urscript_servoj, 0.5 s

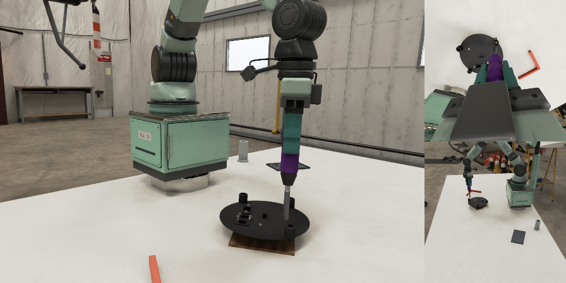R joints 16 35 12 105 -11 42 -35, 475 -85 978, 0 -1 -100, 61 -80 1, 33. Camera 806 -572 1091, -74 65 -19, 66 75 2
servoj([0.2768, 0.6079, 0.2181, 1.8270, -0.1909, 0.7247, -0.6046])
rq_move(164)

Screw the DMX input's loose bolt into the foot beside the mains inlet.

servoj([0.3254, 0.4867, 0.2144, 2.1147, -0.1918, 0.5563, -0.6221])
rq_move(255)
